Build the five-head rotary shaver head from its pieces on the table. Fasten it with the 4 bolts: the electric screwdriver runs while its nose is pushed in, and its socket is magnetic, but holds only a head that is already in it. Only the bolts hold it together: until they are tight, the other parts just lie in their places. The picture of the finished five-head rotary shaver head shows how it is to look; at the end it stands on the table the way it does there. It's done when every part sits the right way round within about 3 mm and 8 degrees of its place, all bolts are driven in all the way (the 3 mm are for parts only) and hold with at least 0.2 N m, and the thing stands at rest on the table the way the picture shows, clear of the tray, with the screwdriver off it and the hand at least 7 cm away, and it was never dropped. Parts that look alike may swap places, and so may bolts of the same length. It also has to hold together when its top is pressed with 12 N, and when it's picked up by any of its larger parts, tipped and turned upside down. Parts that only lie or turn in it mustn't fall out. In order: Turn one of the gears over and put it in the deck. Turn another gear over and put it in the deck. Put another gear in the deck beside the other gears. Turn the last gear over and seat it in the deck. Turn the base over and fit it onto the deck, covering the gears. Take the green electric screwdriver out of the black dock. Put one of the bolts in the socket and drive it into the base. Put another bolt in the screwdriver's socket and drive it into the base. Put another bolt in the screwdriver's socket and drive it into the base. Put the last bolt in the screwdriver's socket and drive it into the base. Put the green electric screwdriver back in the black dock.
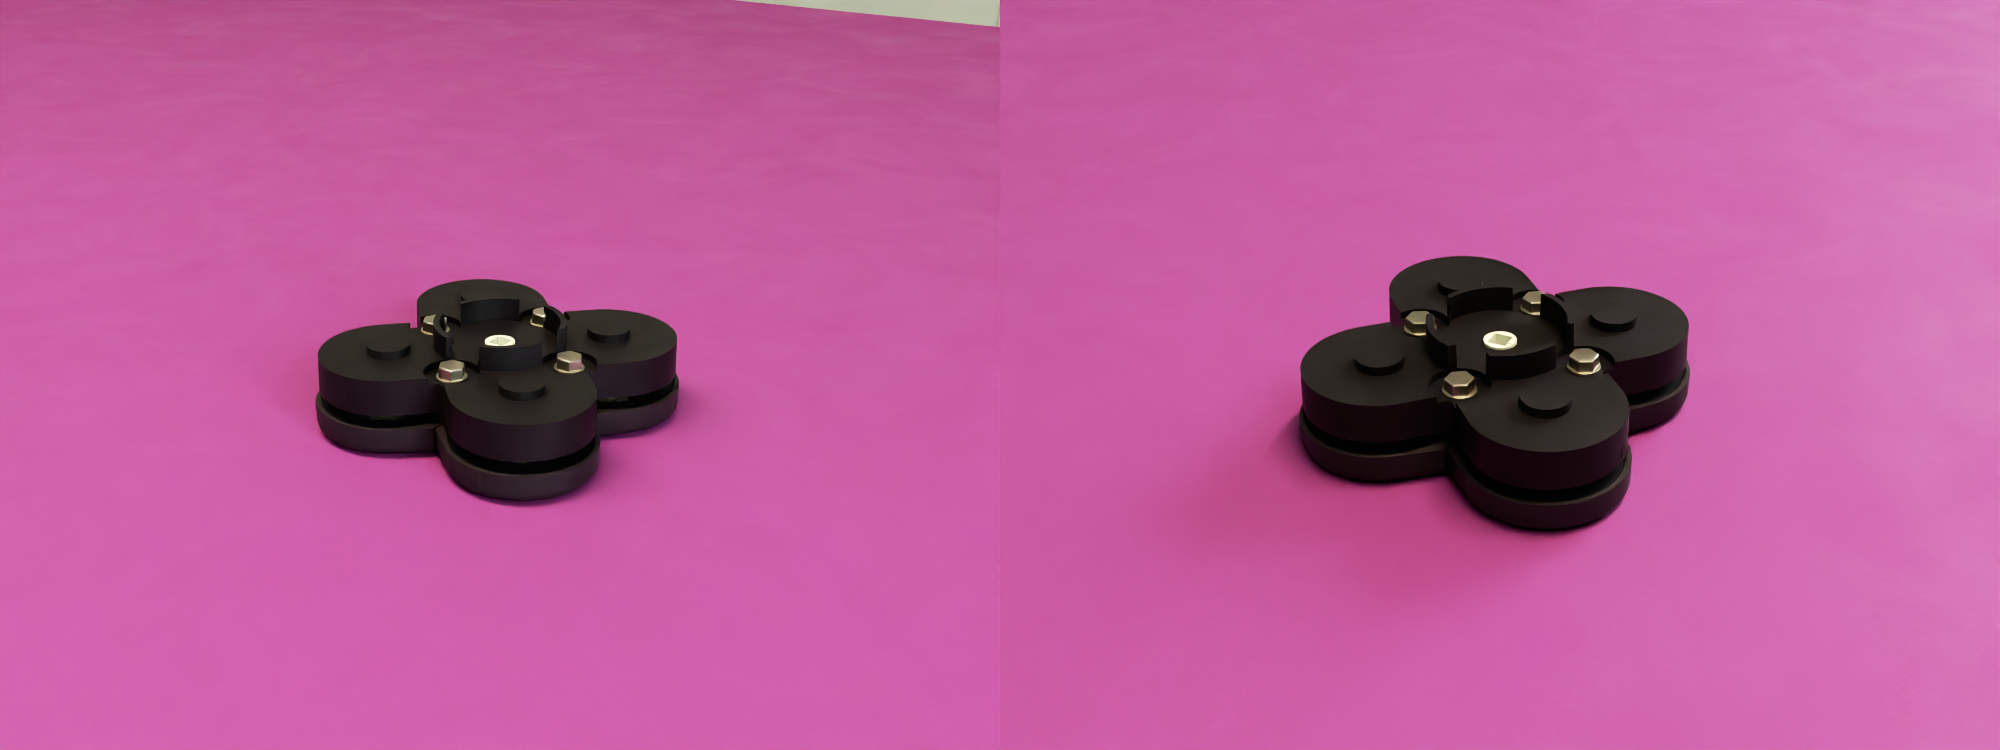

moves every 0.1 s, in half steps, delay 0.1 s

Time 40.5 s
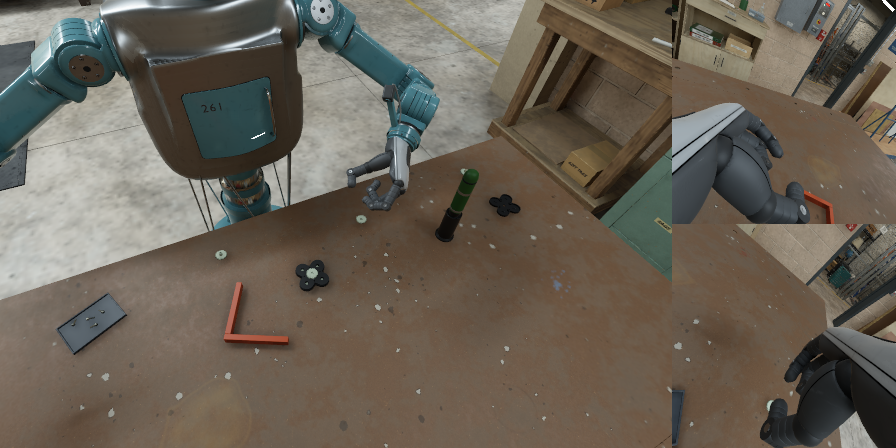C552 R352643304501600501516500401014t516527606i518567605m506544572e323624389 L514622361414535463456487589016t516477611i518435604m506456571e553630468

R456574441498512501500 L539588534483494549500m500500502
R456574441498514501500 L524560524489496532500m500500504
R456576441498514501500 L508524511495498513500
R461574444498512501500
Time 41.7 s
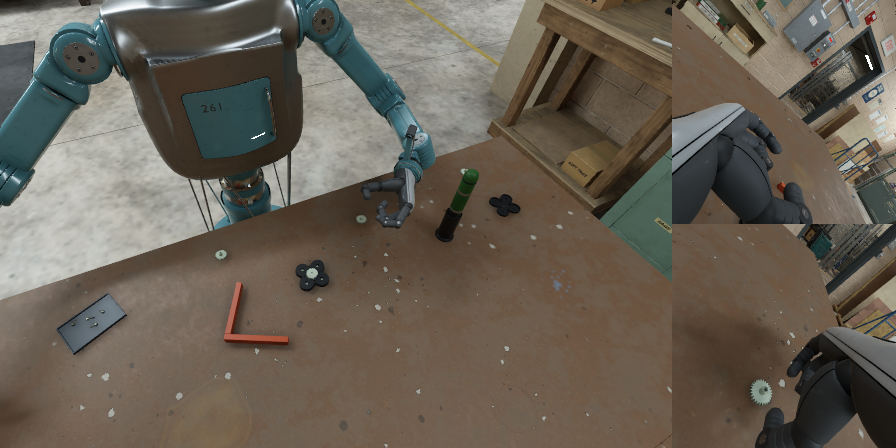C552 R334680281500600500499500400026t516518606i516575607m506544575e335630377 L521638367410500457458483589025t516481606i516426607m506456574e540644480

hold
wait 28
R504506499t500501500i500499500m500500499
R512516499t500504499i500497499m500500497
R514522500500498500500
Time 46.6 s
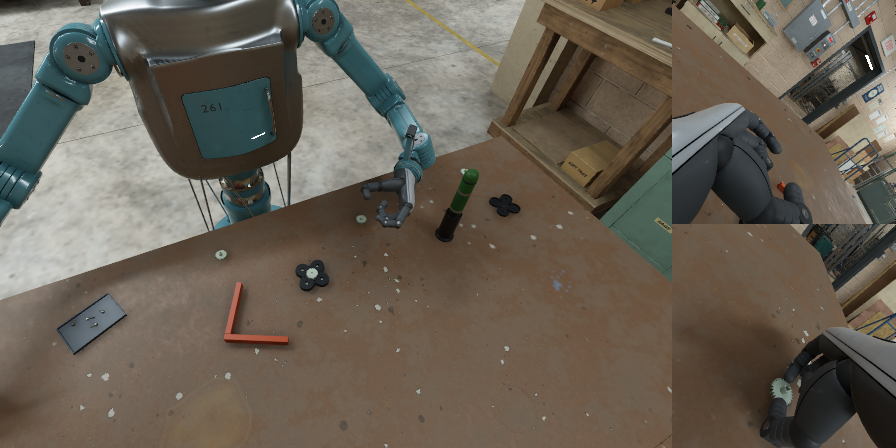C552 R337686281500600500500500400012t517528606i518566608m506544565e338633377 L521638367410500457458483589025t516481606i516426607m506456574e540644480

Rt500503499
hold
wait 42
R501484502 L491500494492500496500
R504458502 L478502489480500489500
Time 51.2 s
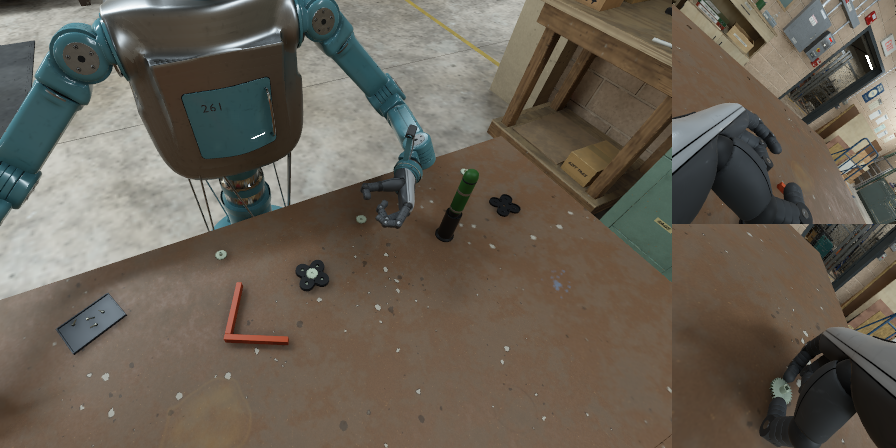C552 R337686281500600500500500400012t518528606i518566608m506544565e338633377 L521638367410500457458483589025t516481606i516426607m506456574e540644480

R519448509504502495500 L467502484471500486500
R539456521509504489500 L465502481467500484500
R561466531515506482500 L465500481469500483500
R579472535519506479500 L465500481470502485500
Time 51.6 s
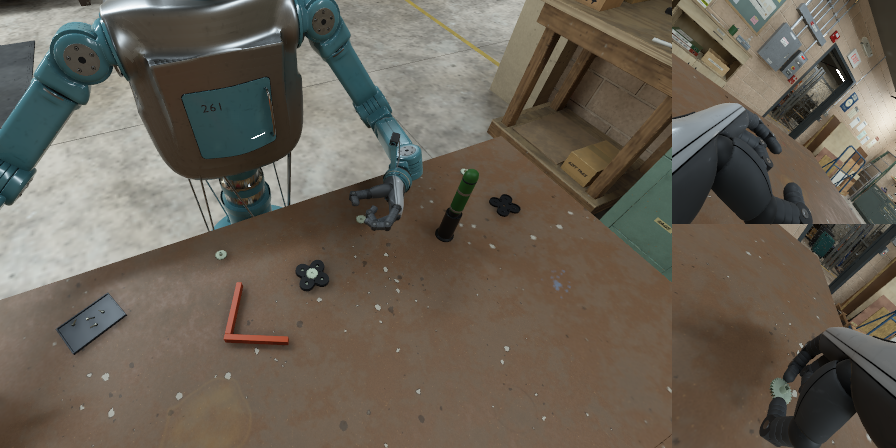C552 R343676284505600504498504400012t518528606i518566608m506544565e335631378 L514638364410500457457507590025t516481606i516426607m506456574e531651476

R585474538521506478500 L466500483470502485500
R582474537518508477500 L467500481469500483500
R581476538518508477500 L467500481469500483500
R581478538520506476500 L466500483468500486500
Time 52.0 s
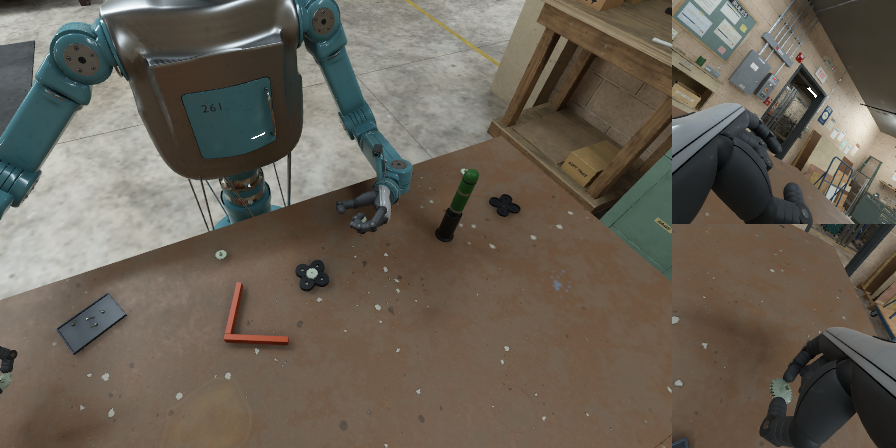C552 R362670293522596516494518402012t518528606i518566608m506544565e337633378 L507638360409501458460533586025t516481606i516426607m506456574e520657469

R582478537520506476500 L467500484470500485500
R586476539521506478500 L467500484470500485500e471506466
R585476541521508478500 L466500483470502485500e484502467
R584480539518508477500 L462500480470502485500e490500468
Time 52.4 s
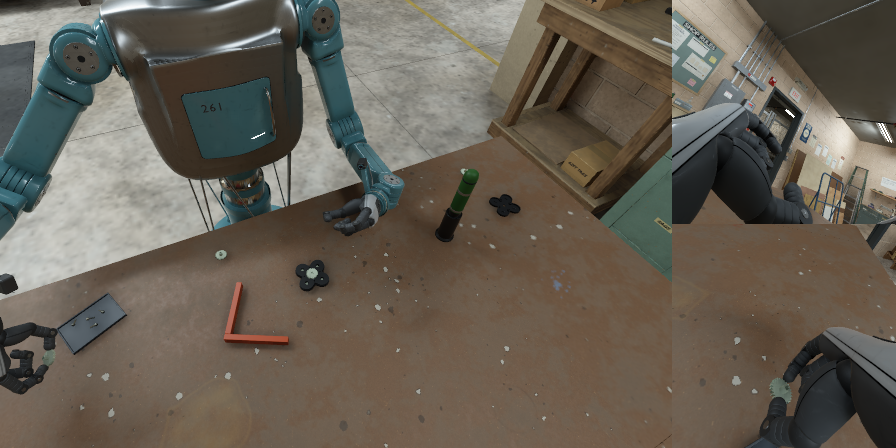C552 R380665301538588528494533406012t518528606i518566608m506544565e341636377 L499638357409501458465556576025t516481606i516426607m506456574e511660461

R582482537518506477500 L451500476479500488500e493498473
R582480537520506476500 L438500468491500494500e495496479
R581476538520506476500 L447502474e500496486
R581476538519508479500
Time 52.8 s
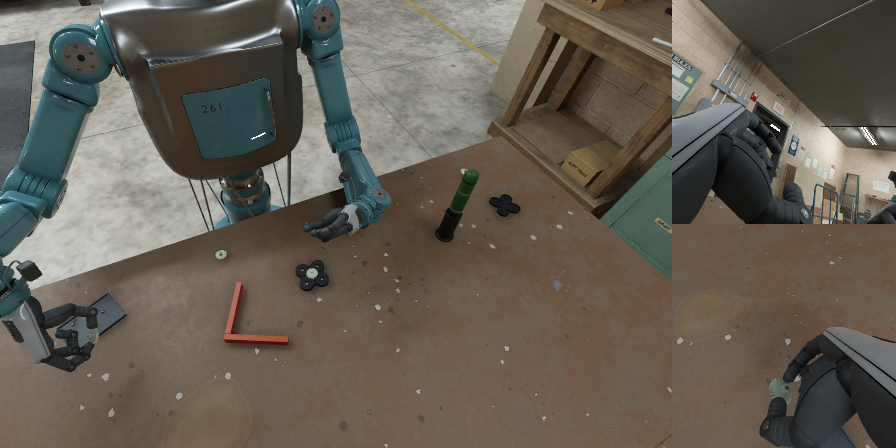C552 R399660310554576537495546412012t518528606i518566608m506544565e348640377 L488638351409502458470567568025t516481606i516426607m506456574e509659455

R582478537519508479500 L496502498
R582478537518506477500
R582478537518506477500 L500500500
R584480539518506477500
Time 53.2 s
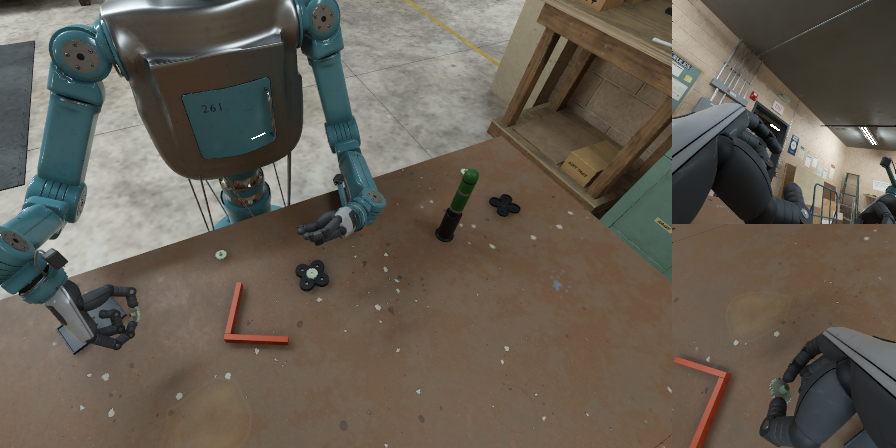C552 R417654318567560543499558419012t518528606i518566608m506544565e356645376 L486638350409502458470567568025t516481606i516426607m506456574e509659454

R586480542518508477500
R587480544519508479500
R584480543521508478500
R583480542520506476500t500503499i500496499
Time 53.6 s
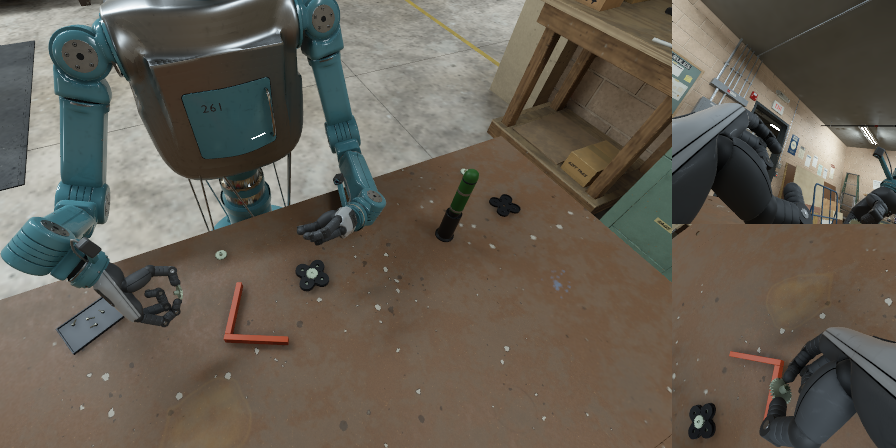C552 R434650326577545546504568427012t518528606i518566608m506544565e367650379 L486638350409502458470567568025t516481606i516426607m506456574e510659455

R583482542518506477500
R586482542518508477500
R586480542518508477500e532514521
R584478543518508477500e512506511
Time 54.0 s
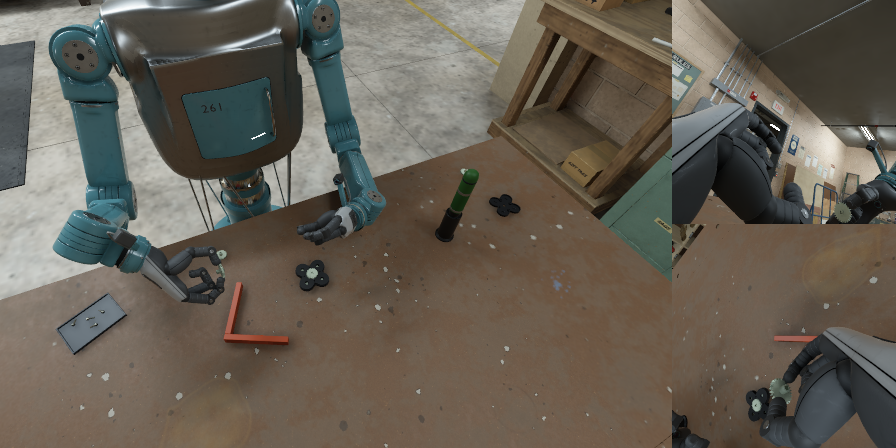C552 R455644336586522546514577438011t518528606i517566608m506544565e378654383 L486638350409502458470567568025t516481606i516426607m506456574e510659455

R583480542519508479500e507504507
R584482539518506480500e507502503
R584488539513504484500e512498499
R582494540e516494491
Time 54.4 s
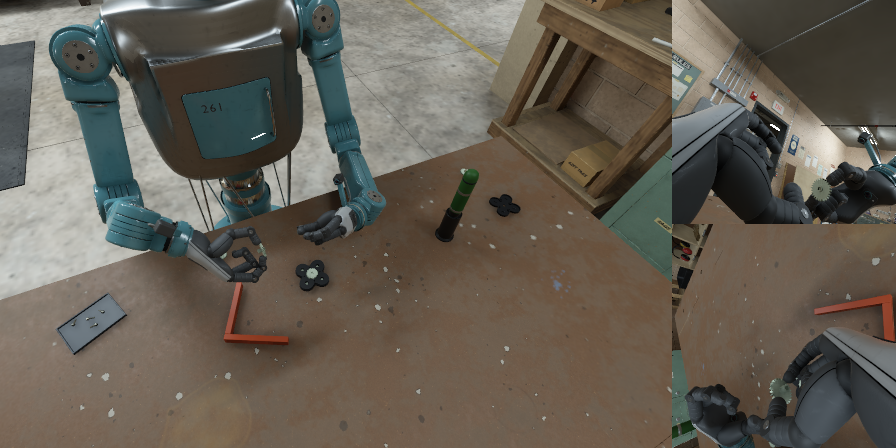C552 R473640345590503544523582447011t518528606i517566608m506544565e381655385 L486638350409502458470567568025t516481606i516426607m506456574e510659455

R561498531
R526500513
hold
hold
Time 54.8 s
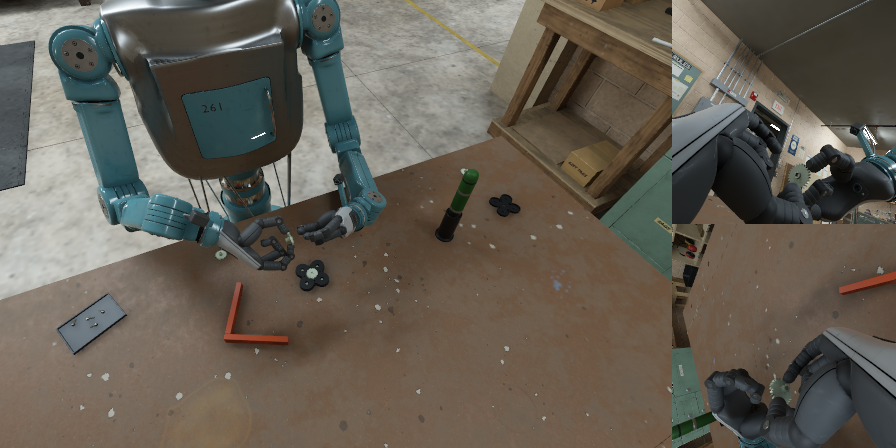C552 R483639350590500543525582448011t518528606i517566608m506544565e385655384 L487638350409502458470567568025t516481606i516426607m506456574e509659455

hold
Ri501496498
hold
hold
hold
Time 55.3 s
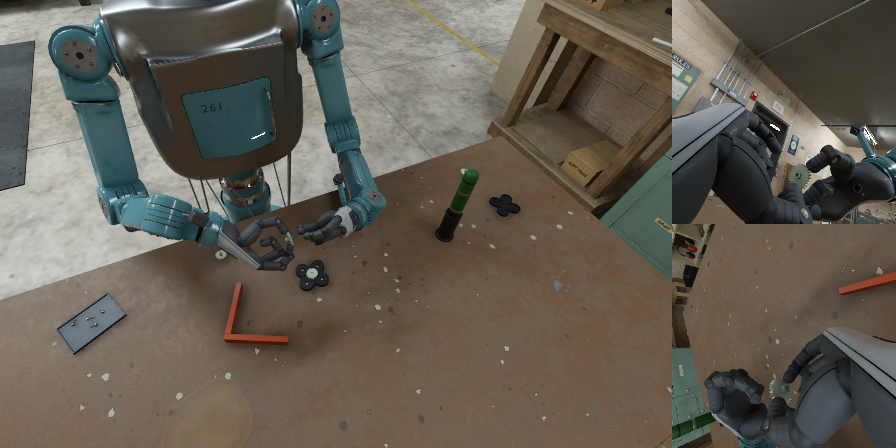C552 R483639350590500543525582448011t518528606i518566608m506544565e385655384 L486638350409502458470567568025t516481606i516426607m506456574e509659455

hold
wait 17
L496500498502498499500
L484502494507492495500t500498500i500502500m500500499
L473504492510490493500i500503500m500500497
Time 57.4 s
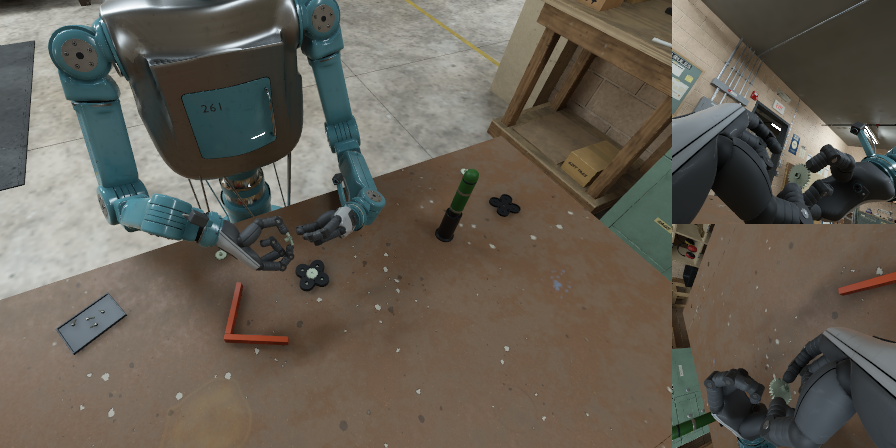C552 R483639350590500543525582448012t518528606i518566608m506544565e385655384 L486639350410503457469566568025t516481606i516426607m506456574e509659455

L474502491507494495500t500497500
L481502491i500502500m500500497
L491500494t500497499i500502499m500500497
Lt501497499i501503499m500500497
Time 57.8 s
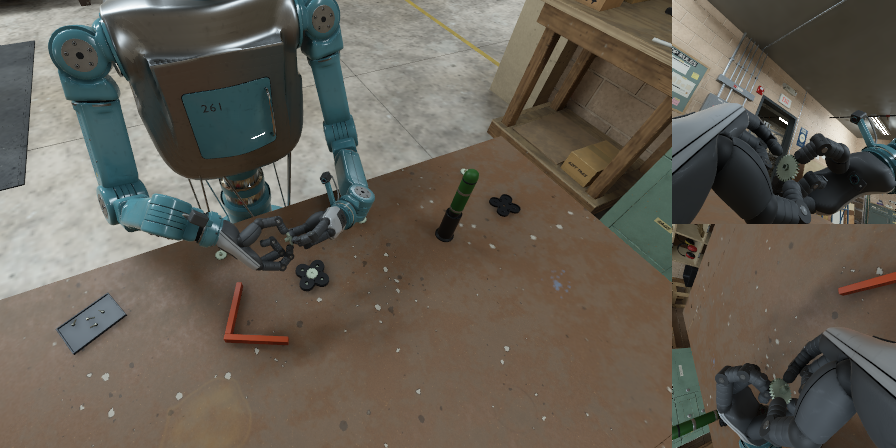C552 R483639350590500543525582448012t518528606i518566608m506544565e385655384 L481639348412507454469564570021t516478606i517429607m506456571e508660456

Lm500500497
L500500500t500498500i500502500m500500497
Lt500498500i500502500m500500497
Li500502500m500500497
Lt500498500i500502500m500499498
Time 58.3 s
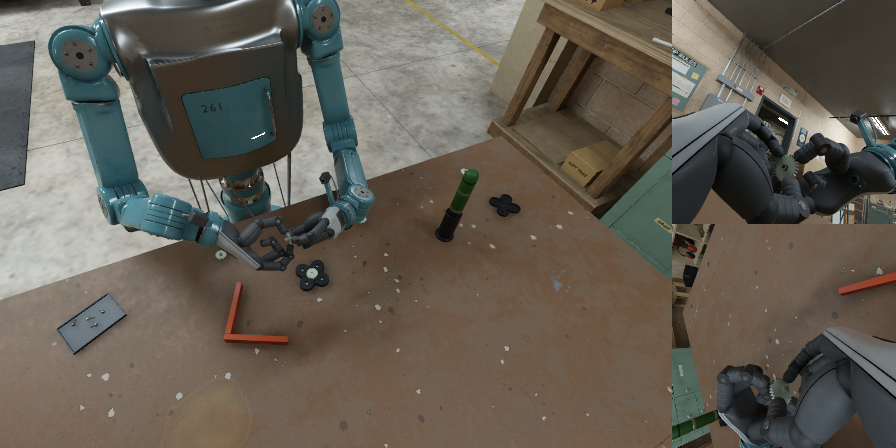C552 R483639350590500543525582448012t518528606i518566608m506544565e385655384 L481639348412507454469564570015t517474605i517432606m506456566e508660456

Li500502500
Lt500498500i500502500
Li500503500
Lt501497500
hold
Lt501497499i501503499
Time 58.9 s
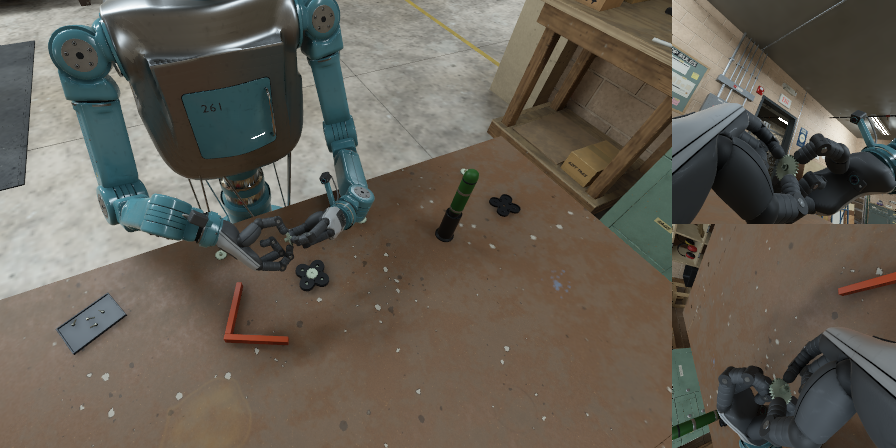C552 R483639350590500543525582448012t518528606i518566608m506544565e385655384 L481639348412507454469564570013t517472606i517434607m506455564e508660456

Lt501496499
hold
Li500504499
Le439510487
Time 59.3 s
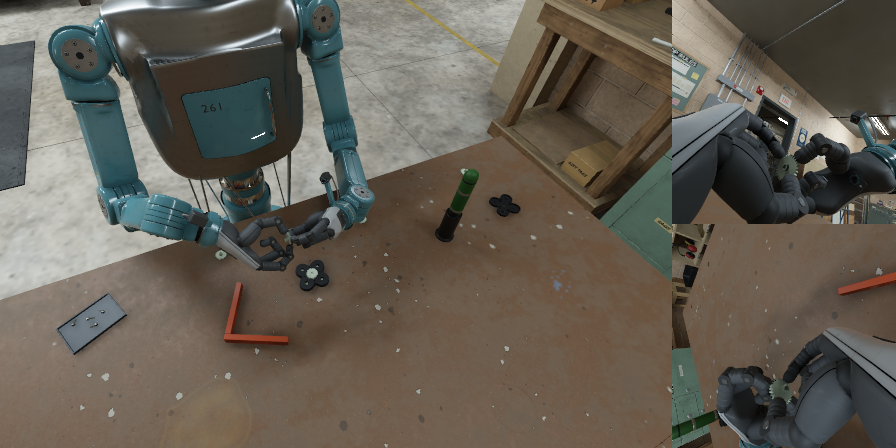C552 R483639350590500543525582448012t518528606i518566608m506544565e385655384 L481639348412507454469564570012t517472606i518434607m506455564e508660456

hold
hold
hold
hold
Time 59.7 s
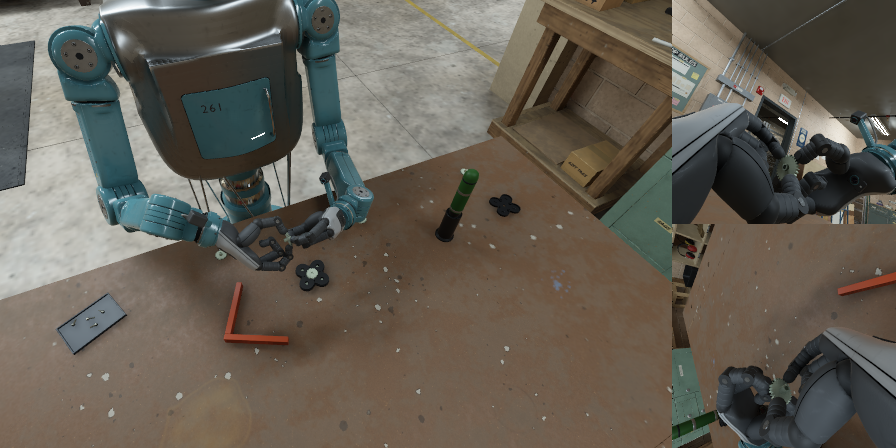C552 R483639349590500543525582448012t518528606i518566608m506544565e384655384 L481639348412507454469564570012t517472607i517435607m506455564e500661454

Lt500496498
hold
hold
hold
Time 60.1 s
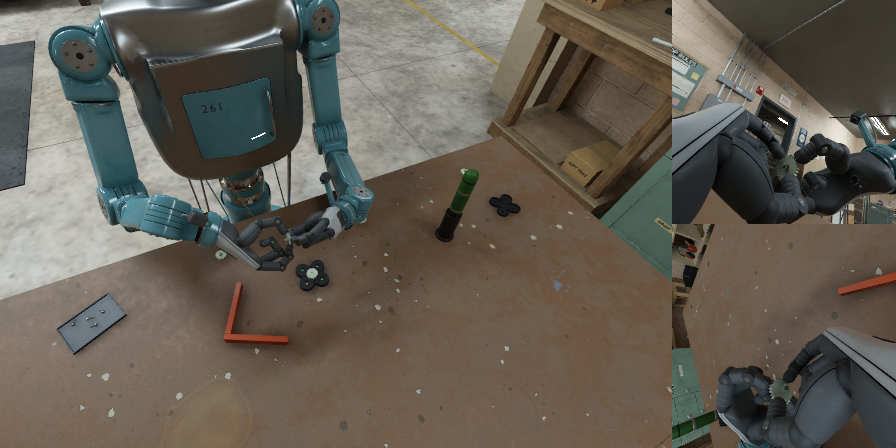C552 R483639349590500543525582448012t518528606i518566608m506544565e384655384 L481639348412507454469564570012t517472606i517434607m506455564e500661454

hold
hold
hold
hold
hold
Rt499503499
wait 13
Lt500497499
hold
hold
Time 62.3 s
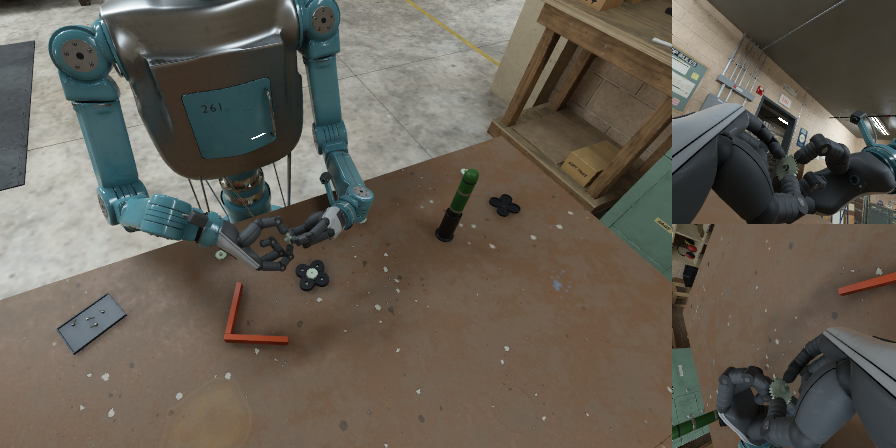C552 R483639349590500543525582448012t517528606i518566608m506544565e385655384 L481639348412507454469564570012t517472606i517434608m506455564e500661454

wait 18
Rt500502499i500498499
Rt500501500i500499500
Rt500499500i500501500
Rt500498500i500502500
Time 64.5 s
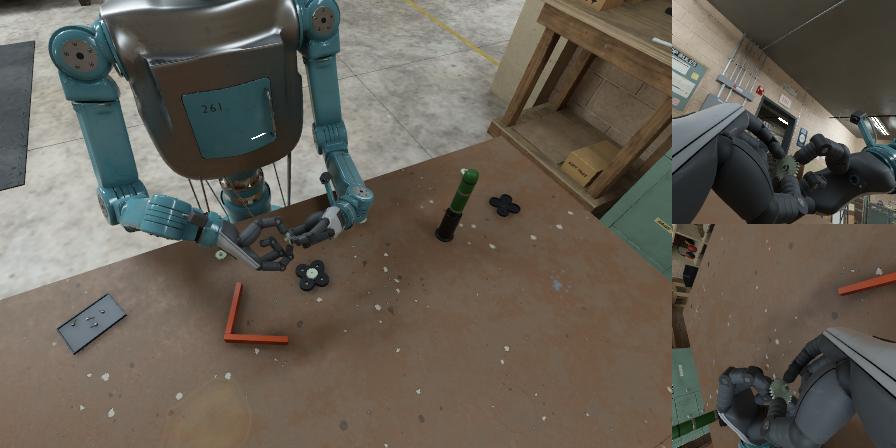C552 R483639350590500543525582448012t517528606i517566608m506544565e385655384 L481639348412507454469564570012t517472607i517434608m506455564e500661454

Rt500497501i500503500
Rt500496500i500503500
Rt499495500i499505500m500500503
Rm500500506
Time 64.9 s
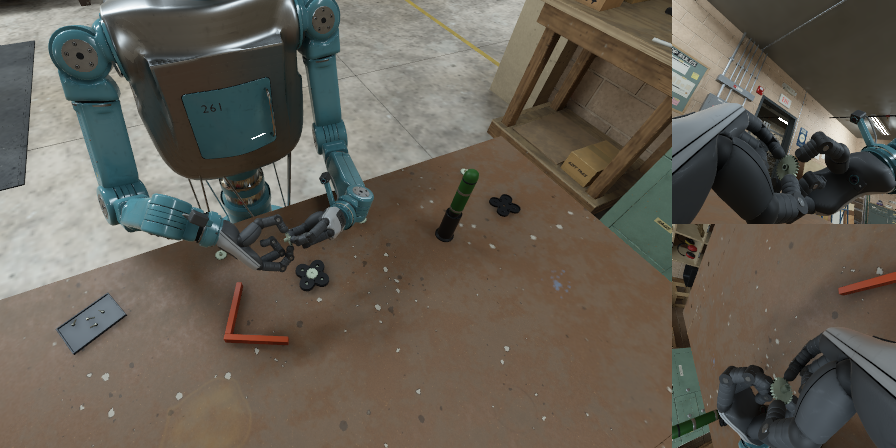C552 R483639350590500543525582448016t517525607i518569608m506544565e385655384 L481639348412507454469564570012t517472607i517434608m506455564e500661454

Rm500500506
Rm500500506
hold
hold
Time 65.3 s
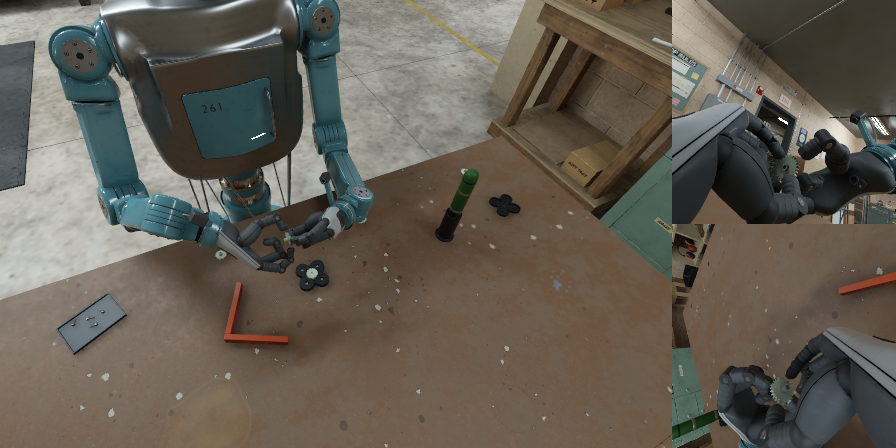C552 R483639350590500543525582448022t516522606i517573608m506544571e385655384 L481639348412507454469564570012t517472607i517434608m506455564e500661454

R485500493t500498500i500501500m500500501 L508500504
R453500479 L524500513e529498514
R432502470498500501500i500502500 L533502516503500493500e555494520
R434502473492496506500i500501500 L528508512506504481500
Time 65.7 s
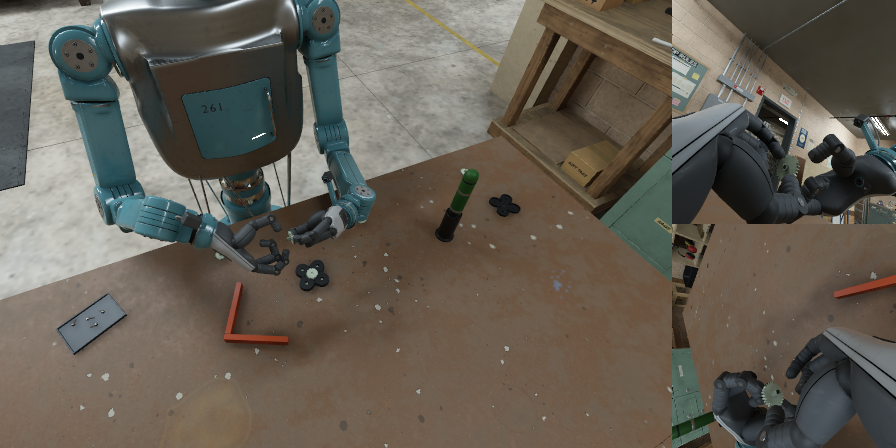C552 R479639348590500543524582448023t516520606i517573608m506544574e381655383 L483639349412507454469564570012t517472607i517434608m506455564e503661455

R446506486486492512500 L519512506509506471500e572480508
R460514502481490518500 L513516501511506468500
R470518513476488522500 L513518501512506465500
R475518517474486523500 L510520500514506464500
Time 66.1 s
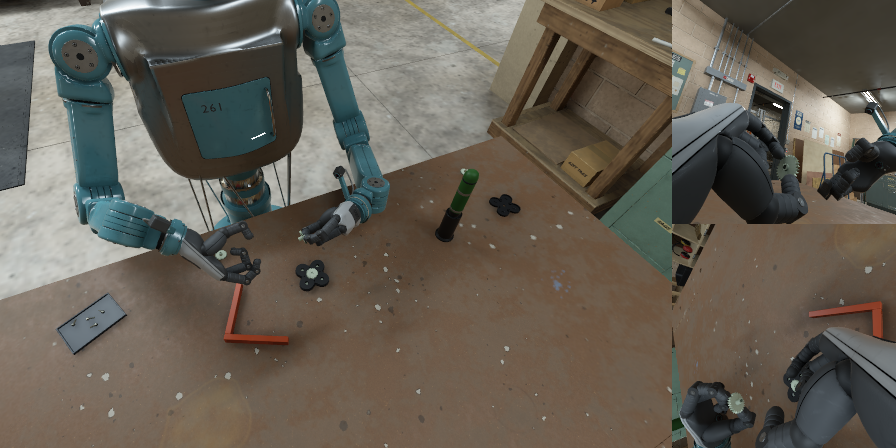C552 R467641345588512546520579442024t516520606i516574608m506544574e372652381 L488642351413526457483565574012t517472607i517435608m506455564e517657458

R475520517473486524500 L510520500513506466500
R475520517473486524500 L508520501513506466500
R477520519474486523500 L508520501512506465500
R477520519474486523500 L510520500512506465500
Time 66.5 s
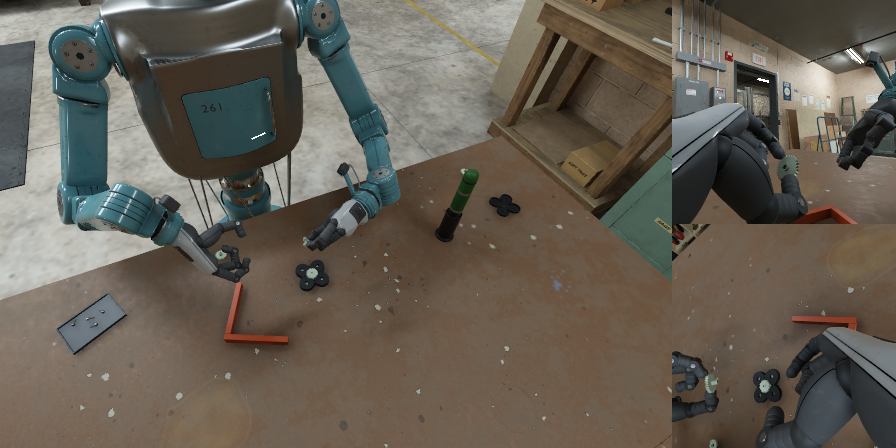C552 R461646349579536550514569429024t516520606i516574608m506544574e367650378 L490648351422551465503559581012t517472607i517435608m506455564e529651456

R478520518474486523500 L509520499512506465500
R478520518474486523500 L509520499512506465500
R478522521473486524500t500499500 L509520499512506465500
R478522521473488524500 L509520499513506466500
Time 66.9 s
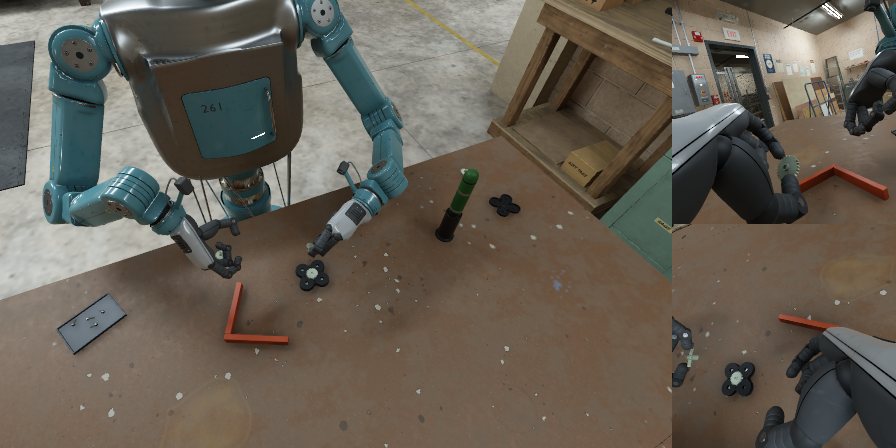C552 R456652353566558548511556418024t516520606i516574608m506544574e363647376 L492653351437573473521549585012t517472607i517435608m506455564e537645453

R477522519474488523500 L507520500513506466500
R477520519474486523500 L507522500512506465500
R478520521476486524500 L506522498512506465500
R479522522476486524500 L506522498512506465500
